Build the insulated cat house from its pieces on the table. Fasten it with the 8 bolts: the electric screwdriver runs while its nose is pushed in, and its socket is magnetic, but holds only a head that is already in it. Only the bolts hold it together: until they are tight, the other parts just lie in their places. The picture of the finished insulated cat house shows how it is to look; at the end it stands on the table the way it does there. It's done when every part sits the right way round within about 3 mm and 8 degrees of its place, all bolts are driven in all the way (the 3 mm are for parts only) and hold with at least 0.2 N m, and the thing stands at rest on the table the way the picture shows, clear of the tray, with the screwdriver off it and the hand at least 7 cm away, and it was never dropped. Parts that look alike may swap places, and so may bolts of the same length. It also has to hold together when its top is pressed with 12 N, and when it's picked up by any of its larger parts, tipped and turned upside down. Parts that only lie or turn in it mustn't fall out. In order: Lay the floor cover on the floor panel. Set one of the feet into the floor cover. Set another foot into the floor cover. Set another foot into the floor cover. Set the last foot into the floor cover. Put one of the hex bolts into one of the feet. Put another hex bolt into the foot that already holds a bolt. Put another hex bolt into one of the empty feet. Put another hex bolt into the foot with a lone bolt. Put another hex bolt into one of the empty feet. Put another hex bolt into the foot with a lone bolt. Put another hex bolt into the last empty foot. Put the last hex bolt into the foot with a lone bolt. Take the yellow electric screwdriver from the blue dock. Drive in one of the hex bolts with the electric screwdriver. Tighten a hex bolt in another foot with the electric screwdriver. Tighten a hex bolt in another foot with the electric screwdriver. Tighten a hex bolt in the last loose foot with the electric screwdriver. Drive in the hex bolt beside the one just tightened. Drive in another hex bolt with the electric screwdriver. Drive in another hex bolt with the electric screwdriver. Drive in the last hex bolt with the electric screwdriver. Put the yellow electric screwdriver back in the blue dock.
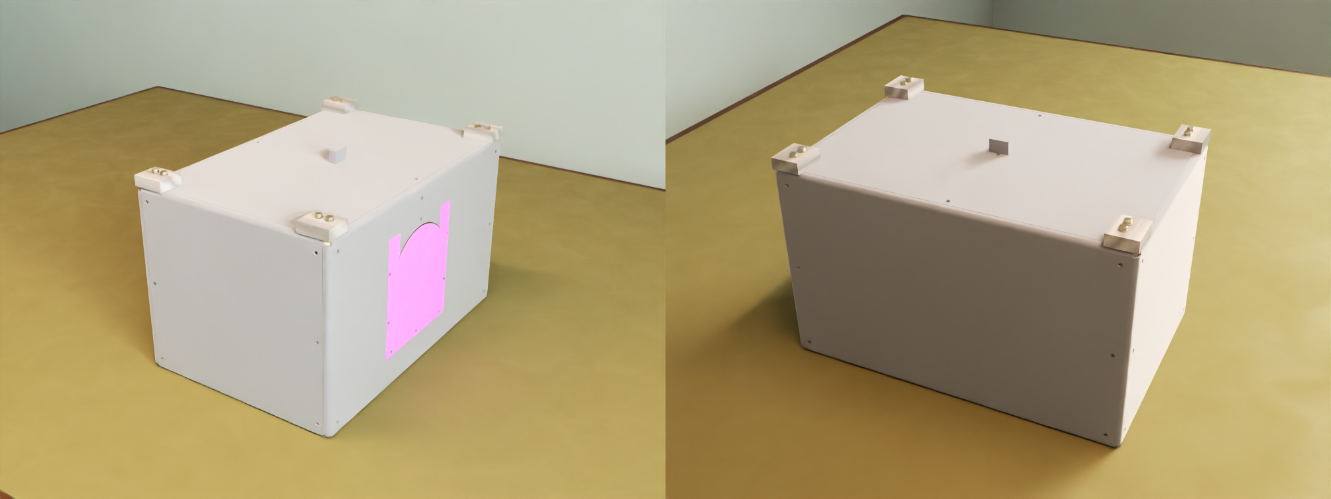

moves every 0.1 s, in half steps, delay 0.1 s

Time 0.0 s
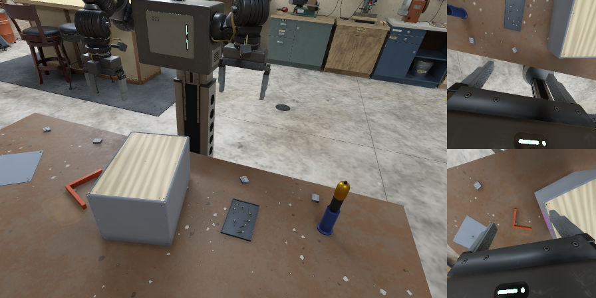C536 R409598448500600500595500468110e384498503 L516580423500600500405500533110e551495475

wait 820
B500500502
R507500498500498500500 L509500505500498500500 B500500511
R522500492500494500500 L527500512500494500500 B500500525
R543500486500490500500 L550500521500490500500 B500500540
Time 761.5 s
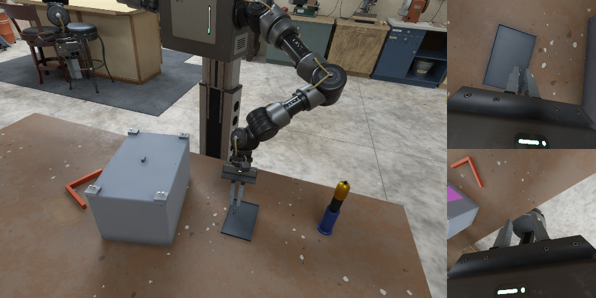C536 R357605500513597480427522564039e329525570 L516665394489586451403501523012e582576438

L502510501
L501508498
L503510500
L500510500499498502500
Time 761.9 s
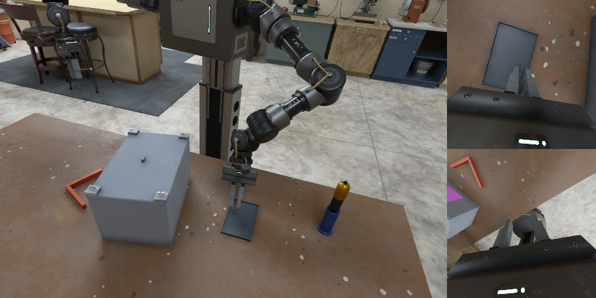C536 R357605500513597480427522564039e329525570 L517667394489587451403501523012e581576438

L499510502
L502510501
L502508501
L500508500
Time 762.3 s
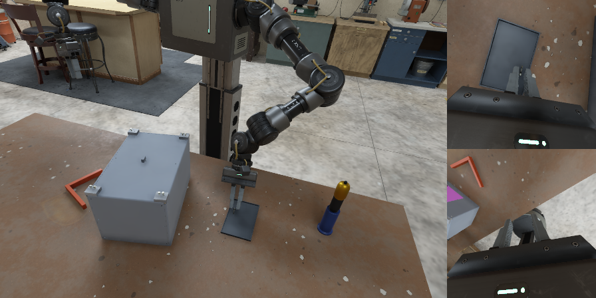C536 R357605500513597480427522564039e329525570 L517669394489586451402500522012e581577438

hold
L500504500
hold
L500502500
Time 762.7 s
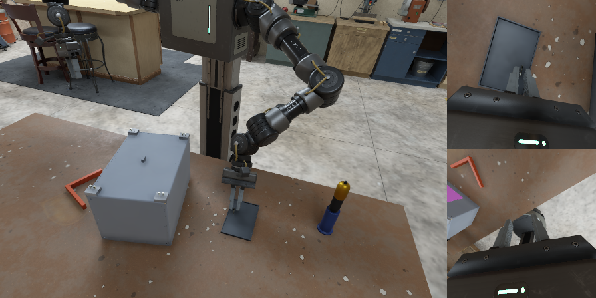C536 R357605500513597480427522564039e329525570 L517670394489586451402500522012e581578439

L501502498
L500504500
L500500500
hold
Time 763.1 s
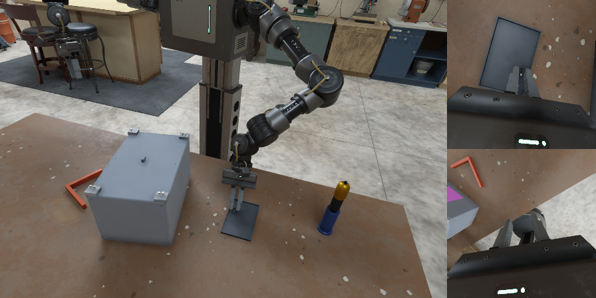C536 R357605500513597480427523564039e329525570 L517670394489586450402500522012e581578439

hold
hold
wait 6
L500500500500500500497
hold
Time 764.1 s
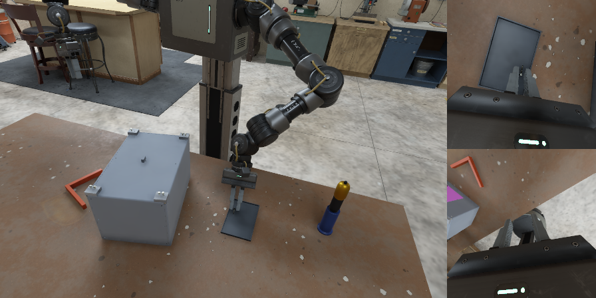C536 R357605500513597480427522564039e329525570 L516670394489586451402500522008e581578439

hold
L503500500
L504500498
L507500498
L507500498
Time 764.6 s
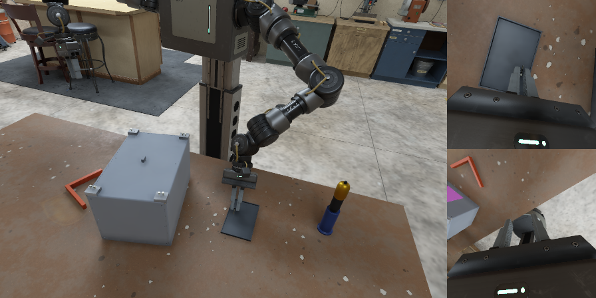C536 R357605500513597480427522564039e329525570 L517670394489586451402500522008e581578439

L507500498
L505500497500500500504
L504500498
hold
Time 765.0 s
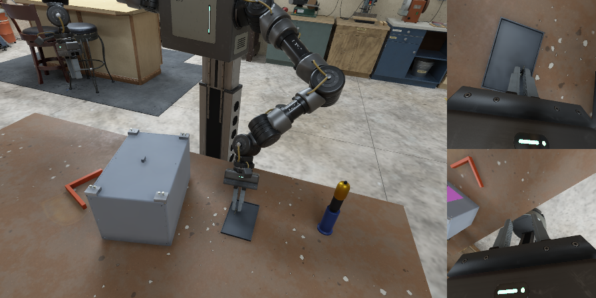C536 R357605500513597480427522564039e329525570 L518670393489586451402500522012e582577439

L502496501
L500492500
L500488500500502500500
L500488500
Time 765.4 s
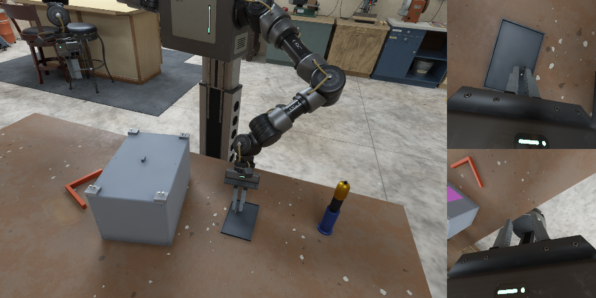C536 R357605500513597480427522564039e329525570 L519669393489586451402500522012e583576439

L500486500500512500500
L497482500503528500500
L499482502502538501500
L497486503500536500500
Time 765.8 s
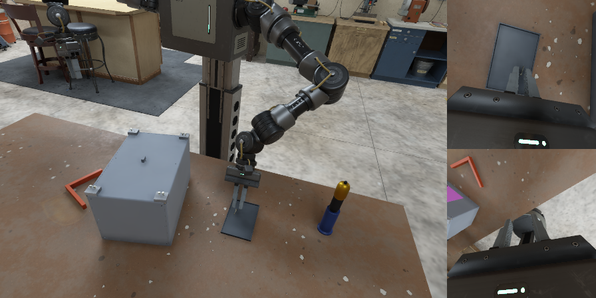C536 R357605500513597480427522564039e329525570 L518666393483587453406500535012e586573440

L500494503498524499500
L499496502499512502500
hold
hold
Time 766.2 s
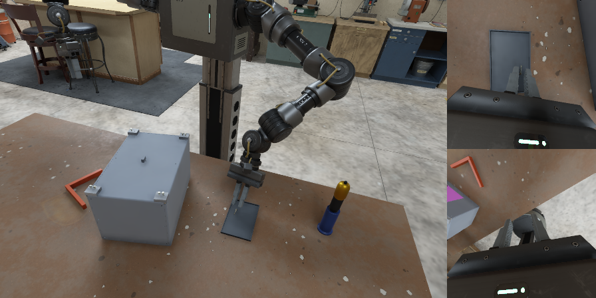C536 R357605500513597480427522564039e329525570 L518665394476586456412500548012e588571441

hold
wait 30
L500502500500498500500
L500506500501496498500
L498508499501492498500
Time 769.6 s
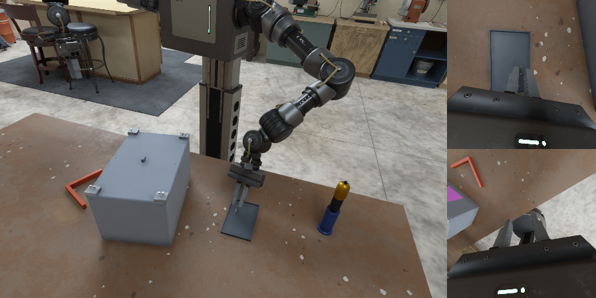C536 R358605500513597480427522564039e329525570 L518665394476586456412500547012e588572440

L498510499500492500500
L499512502500492500500
L499512502500492500500
L499512502500492500500
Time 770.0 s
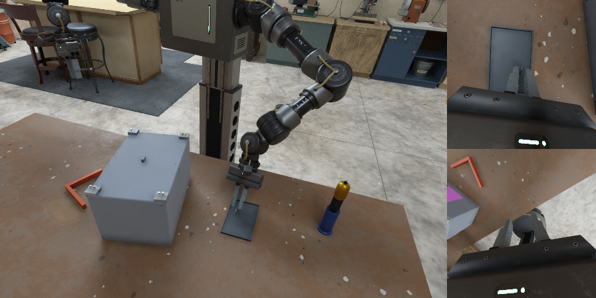C536 R357605500513597480427522564039e329525570 L518667394479587454409500542012e586574440

L500512500500494500500
L500510500
L500510500
L500508500
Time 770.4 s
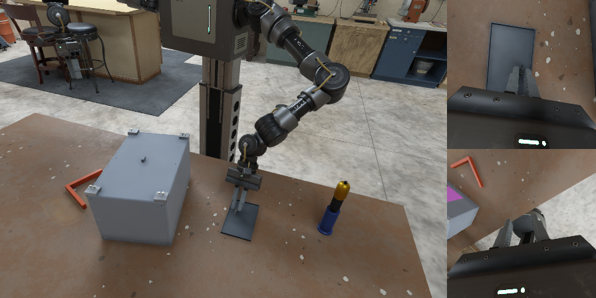C536 R357605500513597480427522564039e329525570 L518670393480587454408500539012e585575440

L500506500
L500504500
L502506501
hold
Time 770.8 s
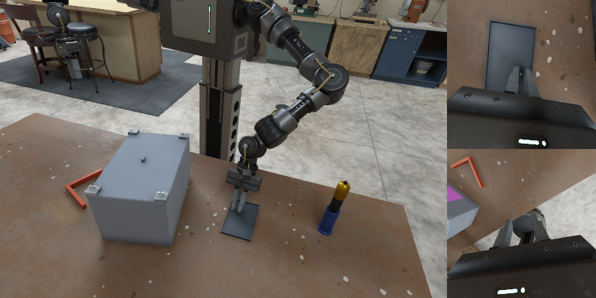C536 R357605500513597480427522564039e329525570 L518671394480587454408500539012e585576440

L500502500
L500500500
hold
hold
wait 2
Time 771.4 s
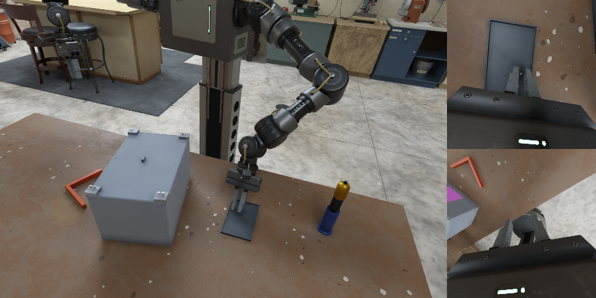C536 R357605500513597480427522564039e329525570 L518671394480587454408500539012e585576440

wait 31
L500500500500500500488
hold
hold
hold
hold
hold
hold
hold
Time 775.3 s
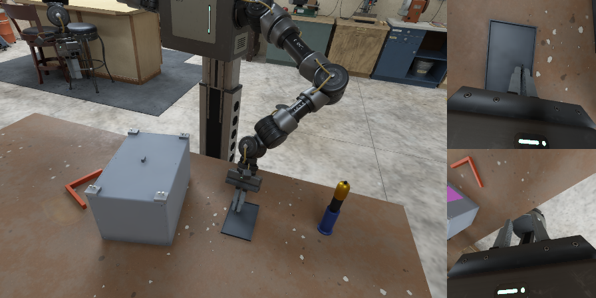C536 R357605500513597480427522564039e329525570 L518671394480587454408500539006e585576440

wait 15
L500498500
L500492500
L498482499498502499500
L493464499497508497500
L487448497497518495500
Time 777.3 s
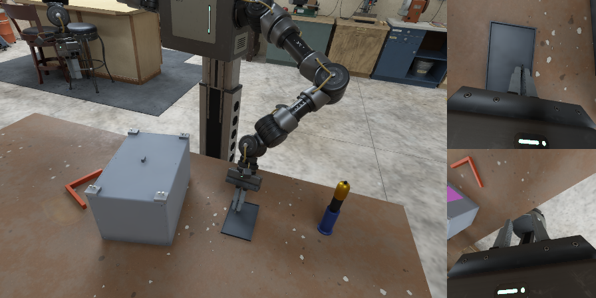C536 R358605500513597480427522564039e329525570 L518668393480586454409501540006e586574440

L478430495495530491500
L471416491493542486500
L462406489490552484500
L456404487487558481500
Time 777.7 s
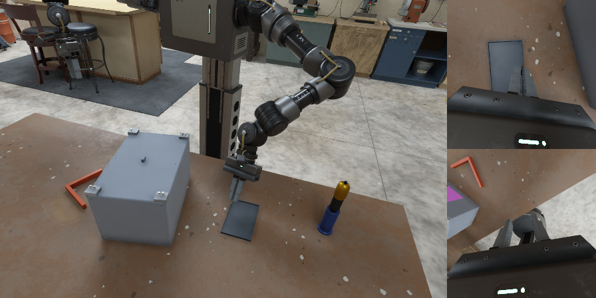C536 R358605500513597480427522564039e329525570 L513653392476586455421509561006e587567438

L452402489484560482500
L451402487481562482500e485454477
L453402487481562482500
L453400484478562482500
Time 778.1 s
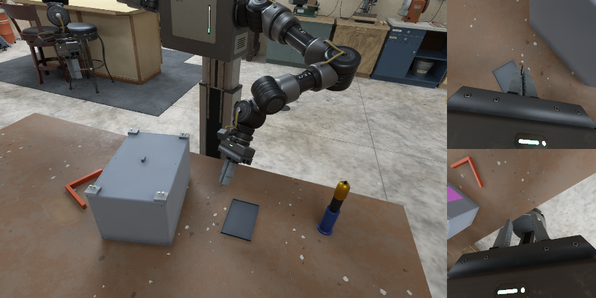C536 R357605500513597480427522564039e329525570 L503633390468584457456527586006e584558433

L453402487478560482500
L455404488477558484500
L456402490477558484500
L456400490474560484500
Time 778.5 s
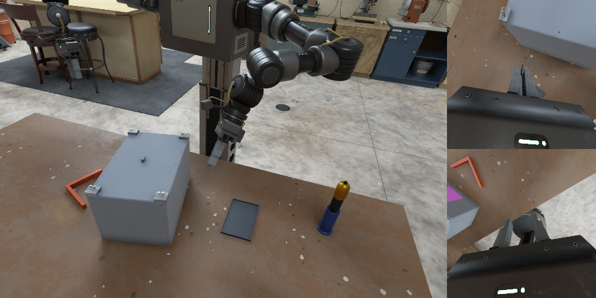C536 R357605500513597480427522564039e329525570 L494613387460582459500544590006e580550430

L452406492472560484500
L447418498472558484500e470462483
L435436509470556486500
L428454521470556486500
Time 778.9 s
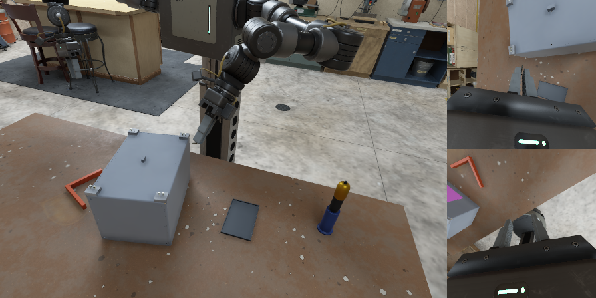C536 R358604500513597480427523564039e329524570 L483594386452579462541558570006e574542426

L419478534467556486500
L410486542466556487500
L405498548466554487500e439498480
Re502506501 L402500551463554488500
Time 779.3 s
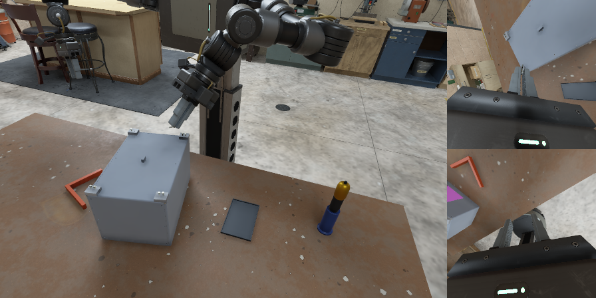C536 R358605500513597480427522564039e329524569 L466589393445576464568565533006e562542422

L406500554462554489500e432502482
Re502510504 L409504557462554489500
L414506559459554490500
L425518565459552490500
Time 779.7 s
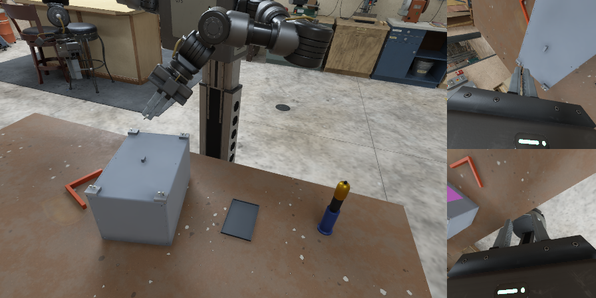C536 R357605500513597480427523564039e329525570 L446589404438571467578561487006e548542419

L441538571459550490500
L453548575456550490500
L466556578455548491500
L473560582455548491500
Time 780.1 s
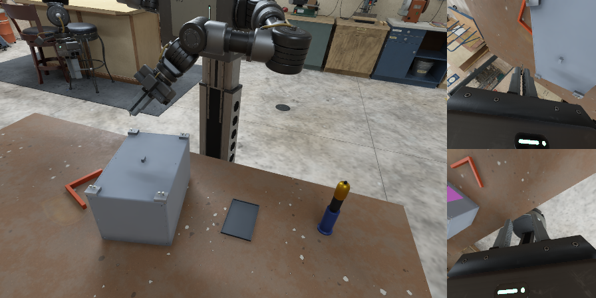C536 R357605500513597480427522564039e329525570 L434598419432567469569544443006e539550418

L476564582455546491500
L476564579455546494500
L481556567460540495500
L486546554467530496500
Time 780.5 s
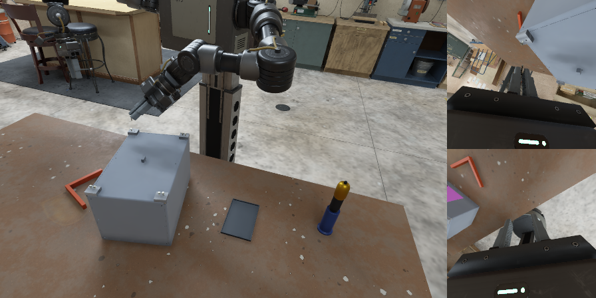C536 R357605500513597480427522564039e329525570 L429611435426561472547517414006e536565421

L491532539477522496500
L494520526484514497500
L497508513
L499502504497502500500
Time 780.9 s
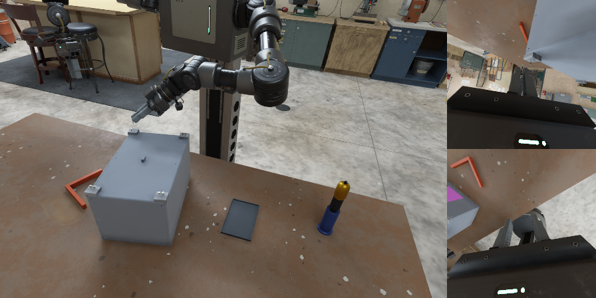C536 R357605500513597480427522564039e329525570 L427617443424559472535502406006e535572423

hold
hold
hold
hold
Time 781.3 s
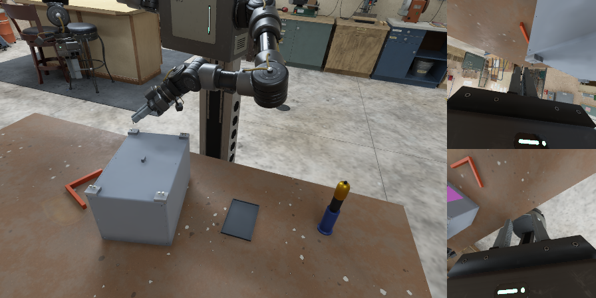C536 R357605500513597480427522564039e329525570 L427617443424559472535501406006e535572423

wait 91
L501500498
L501500496
L504500493
L505500491
L503500490
L503500490e507490498
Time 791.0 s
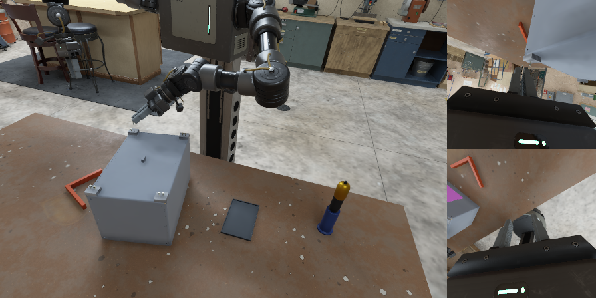C536 R357605500513597480427522564039e329525570 L428617441424559472535501406006e537572423

L505500488
L505500488
L505502488
L503500490
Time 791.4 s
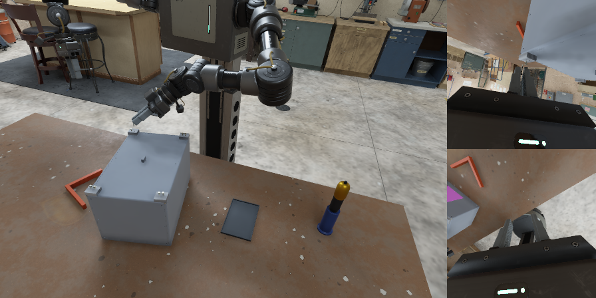C536 R357605500513597480427523564039e329525570 L429617439424559472535501406006e539570423

L503502490
L504504493
L504506495
L503508497
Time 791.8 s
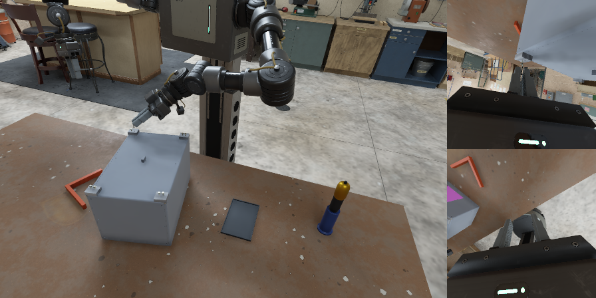C536 R357605500513597480427522564039e329525570 L429618437424559472535501406006e540571423

L501508498
L500506500
L500504500
L500504500
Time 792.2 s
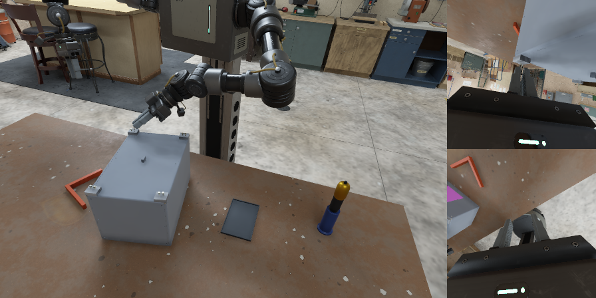C536 R357605500513597480427522564039e329525570 L429619437424559472535501406006e541572424

L500504500
L500504500
L500504500
hold
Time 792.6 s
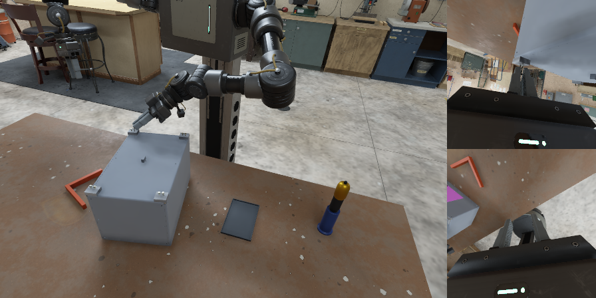C536 R357605500513597480427522564039e329525570 L429620437424559472535501406006e541573424

L500504500
hold
L502504501
L502504501
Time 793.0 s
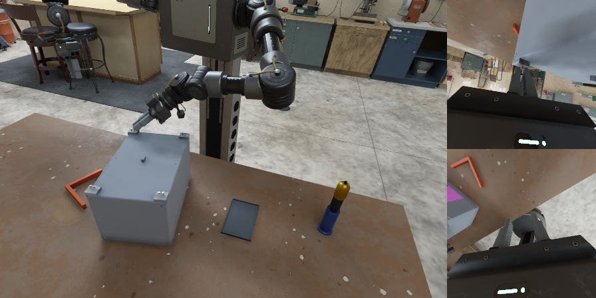C536 R357605500513597480427522564039e329525570 L429621436424559472535501406006e541573424

hold
hold
hold
hold
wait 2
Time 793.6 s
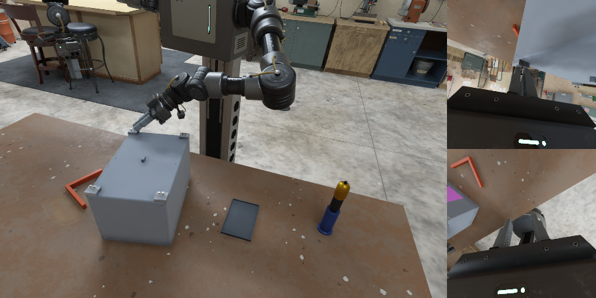C536 R357605500513597480427522564039e329525570 L429621437424559472535501406006e541574424

hold
hold
hold
hold
hold
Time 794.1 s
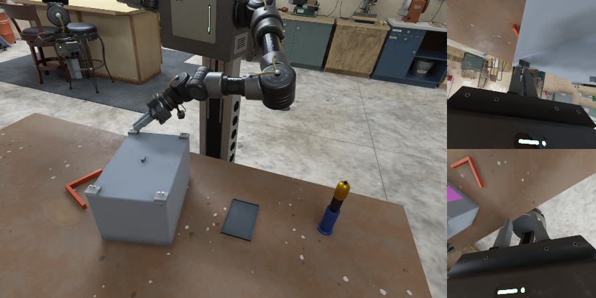C536 R357605500513597480427522564039e329525570 L429621437424559472535501406006e541574424

hold
hold
hold
hold
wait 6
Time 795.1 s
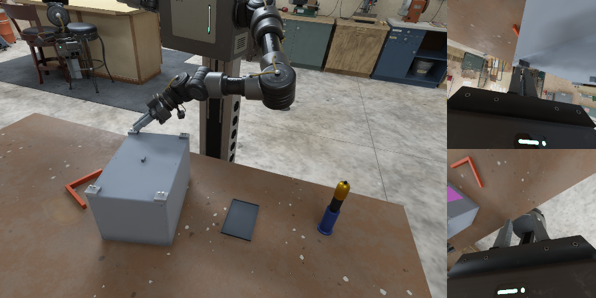C536 R357605500513597480427522564039e329525570 L429621437424559472535501406006e541574424

L500500500500500500514
L500500500500500500506
hold
hold
hold
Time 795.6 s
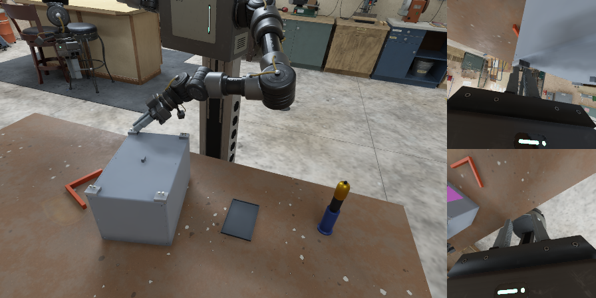C536 R357605500513597480427522564039e329525570 L429621437424559472535501406012e541574424

hold
hold
hold
hold
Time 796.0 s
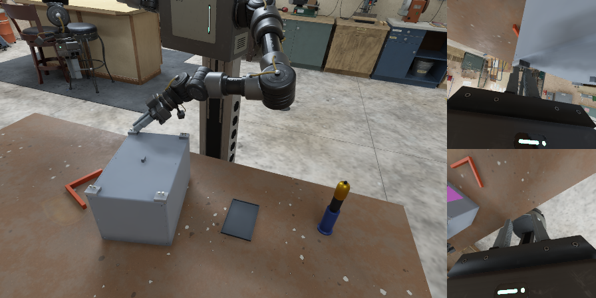C536 R357605500513597480427522564039e329525570 L429621437424559472535501406012e541574424

hold
hold
hold
hold
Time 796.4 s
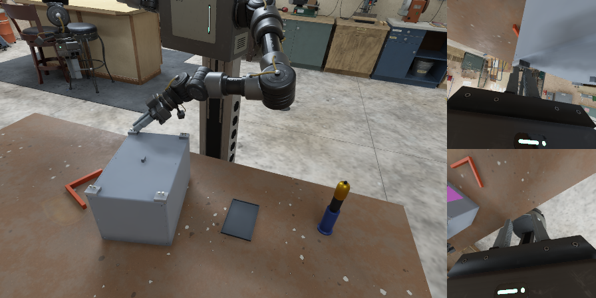C536 R357605500513597480427522564039e329525570 L429621437424559472535501406012e541574424

hold
hold
hold
hold
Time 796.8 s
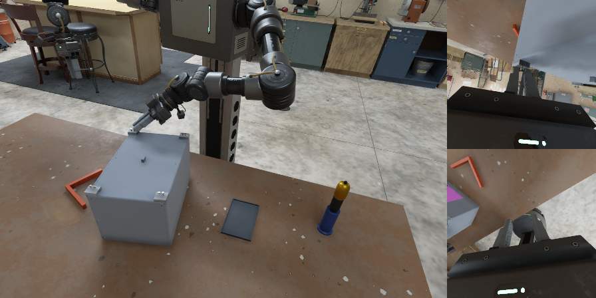C536 R357605500513597480427522564039e329525570 L429621437424559472535501406012e541574424

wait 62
L502498501
L503496503
L507492504
L515484504
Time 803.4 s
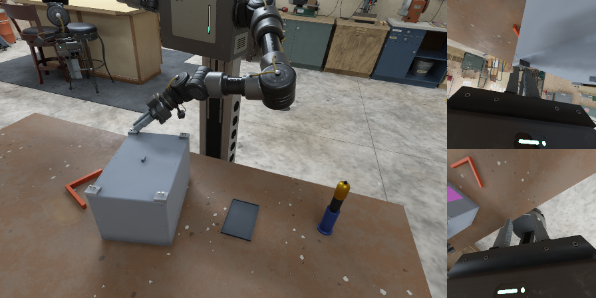C536 R357605500513597480427522564039e329525570 L430621437424559472535501406012e542573424

L527478502500502497500
L543472499501504493500
L559470492502504486500
L577472483502506478500
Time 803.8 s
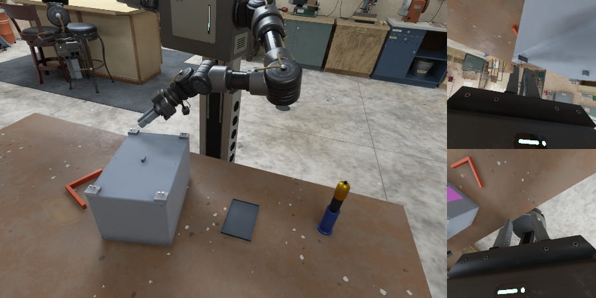C536 R357605500513597480427523564039e329525570 L437616437425561474533500406012e547565422

L589474475503510474500
L599480468504512470500e555410494
L605484465505514465500
L606486463507514464500
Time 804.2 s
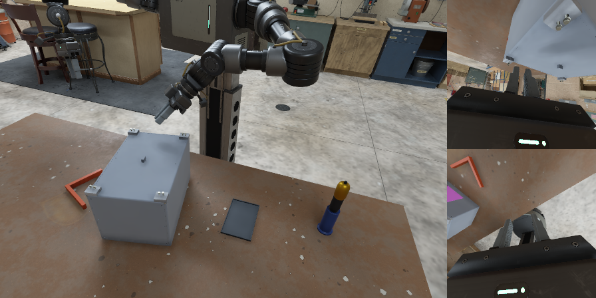C536 R357605500513597480427522564039e329526570 L455611432436574480526497404012e558548421

L602482465505514465500
L603484466507516467500e551446517
L605482468507516467500
L606484466510516466500
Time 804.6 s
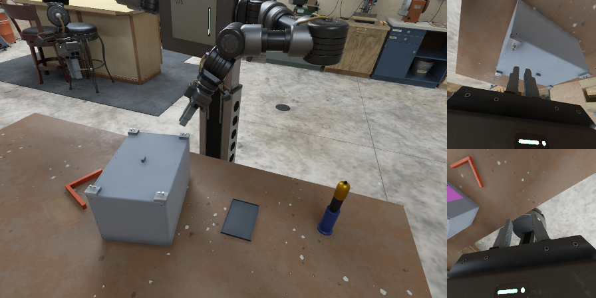C536 R357605500513597480427522564039e329525570 L476608425454588489515496401012e570537424

L599488468510516469500
L584488471509514474500
L566488477507512480500e511468506
L545492483506508484500
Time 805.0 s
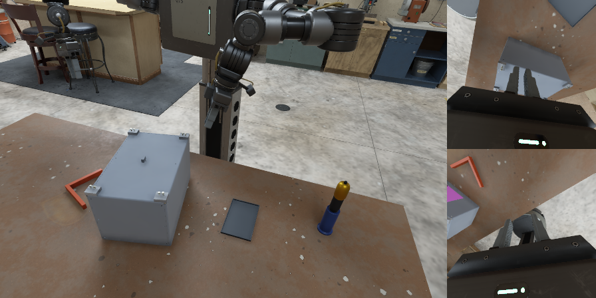C536 R358605500513597480427522564039e329525570 L495605419471596499504500400012e575532427

L526494491503504490500e500476503
L513500497
hold
L500498500
